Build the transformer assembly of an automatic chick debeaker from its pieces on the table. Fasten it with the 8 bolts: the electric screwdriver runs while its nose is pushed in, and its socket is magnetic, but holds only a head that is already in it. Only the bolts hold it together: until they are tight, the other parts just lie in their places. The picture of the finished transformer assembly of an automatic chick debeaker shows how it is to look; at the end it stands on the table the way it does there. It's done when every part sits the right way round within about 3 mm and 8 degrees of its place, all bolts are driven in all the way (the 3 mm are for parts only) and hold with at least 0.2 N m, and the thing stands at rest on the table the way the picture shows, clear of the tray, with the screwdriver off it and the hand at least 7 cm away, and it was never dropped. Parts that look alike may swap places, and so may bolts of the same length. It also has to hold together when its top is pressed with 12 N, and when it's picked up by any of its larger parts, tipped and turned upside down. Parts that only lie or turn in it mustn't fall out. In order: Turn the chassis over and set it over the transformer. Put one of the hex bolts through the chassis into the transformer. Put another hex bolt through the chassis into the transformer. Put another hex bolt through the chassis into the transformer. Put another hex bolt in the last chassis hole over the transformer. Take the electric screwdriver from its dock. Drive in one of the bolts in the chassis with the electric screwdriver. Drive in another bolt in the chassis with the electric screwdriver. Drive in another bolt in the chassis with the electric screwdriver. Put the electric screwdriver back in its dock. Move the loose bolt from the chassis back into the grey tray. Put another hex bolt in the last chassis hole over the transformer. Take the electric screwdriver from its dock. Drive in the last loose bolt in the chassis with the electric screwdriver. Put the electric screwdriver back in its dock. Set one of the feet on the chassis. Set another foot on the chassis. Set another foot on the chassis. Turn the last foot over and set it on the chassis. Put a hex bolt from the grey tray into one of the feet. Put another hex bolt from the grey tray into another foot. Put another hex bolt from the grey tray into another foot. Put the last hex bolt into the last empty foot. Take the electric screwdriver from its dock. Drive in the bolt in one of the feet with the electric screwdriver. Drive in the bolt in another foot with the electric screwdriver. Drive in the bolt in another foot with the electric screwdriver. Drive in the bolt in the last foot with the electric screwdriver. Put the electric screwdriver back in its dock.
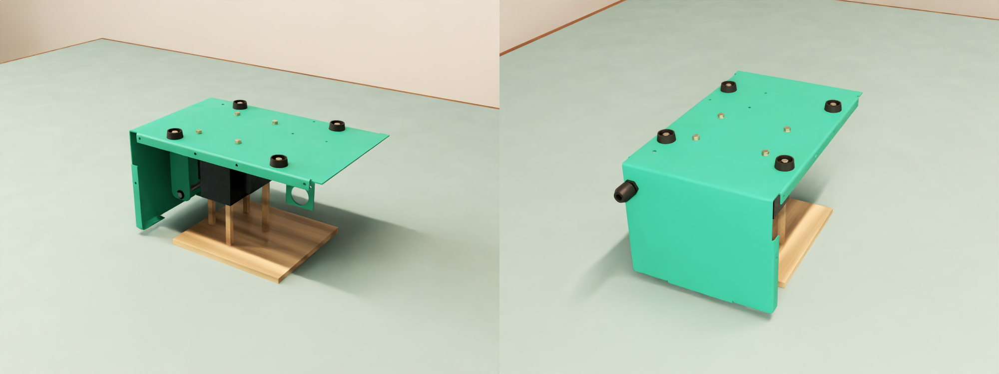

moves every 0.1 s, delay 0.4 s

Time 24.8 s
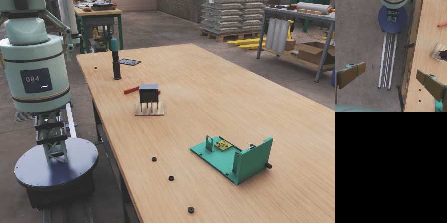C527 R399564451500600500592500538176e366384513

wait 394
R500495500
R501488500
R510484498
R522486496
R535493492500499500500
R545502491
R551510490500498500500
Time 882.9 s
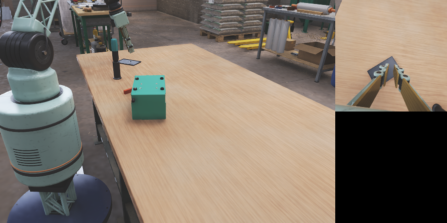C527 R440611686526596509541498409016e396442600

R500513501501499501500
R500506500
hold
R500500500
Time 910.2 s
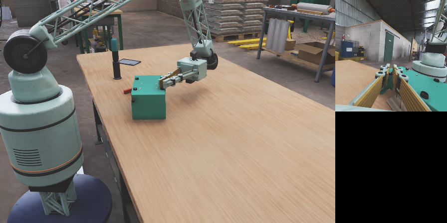C527 R498599503439503421421505561012e503489551

R500500500500500500506
hold
hold
hold
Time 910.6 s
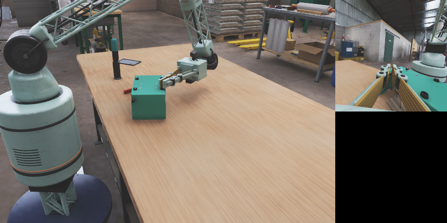C527 R498599503439503421421505561006e503489551

hold
hold
hold
hold
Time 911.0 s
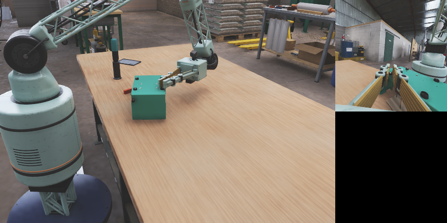C527 R498599503439503421421505561012e503489551

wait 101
R500498500
R500492500
R499486503501499500500
R496482513502497499500
R492482525504494500500
R489487536508491502500
R487493541512490504500
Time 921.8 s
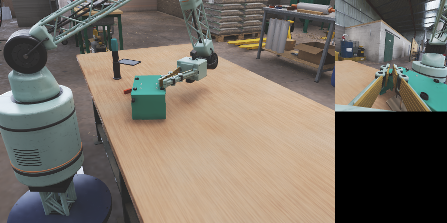C527 R498597503439503421421504561012e501487551

R487498540514490505500
R488501535515491506500
R489503532516492507500
R490504531516492507504
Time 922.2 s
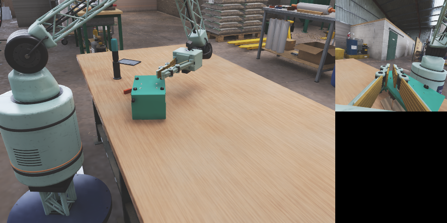C527 R495591512445508417416500555012e493479558

R491504530516492507500
R490504530516492507500
R490504530516491506497
R490505531515491506500
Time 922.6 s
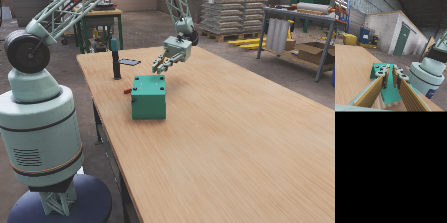C527 R490591527457521412410483540012e479470570

R491505530515490507500
R491505530515490508500
R490504530515489507500
R490505530514489507500
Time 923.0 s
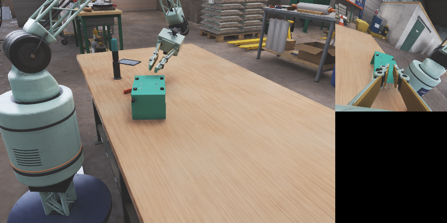C527 R486592540466536413408466522016e467461575

R490504530514489507500
R491505531514489507505
R490504530514488507500
R490505531514488507500
